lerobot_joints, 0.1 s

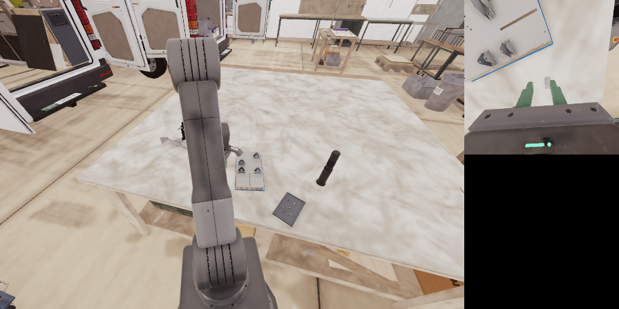R joints -3 42 98 0 40 -58, 505 -43 87, 0 -1 -100, -88 48 0, 34. Torso joints 449. Base. Camera -86 -11 736, 73 -10 -68, -13 -99 0
{"j1.pos": -2.9, "j2.pos": 42.2, "j3.pos": 98.4, "j4.pos": -0.2, "j5.pos": 39.5, "j6.pos": -58.1, "grip.pos": 31, "t1.pos": 448.5, "forward.pos": 0.0, "left.pos": 0.0, "turn_left.pos": 0.0}

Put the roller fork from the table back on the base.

{"j1.pos": -6.7, "j2.pos": 45.3, "j3.pos": 98.2, "j4.pos": -0.2, "j5.pos": 36.7, "j6.pos": -52.9, "grip.pos": 31, "t1.pos": 448.6, "forward.pos": 0.1, "left.pos": 0.2, "turn_left.pos": 0.0}
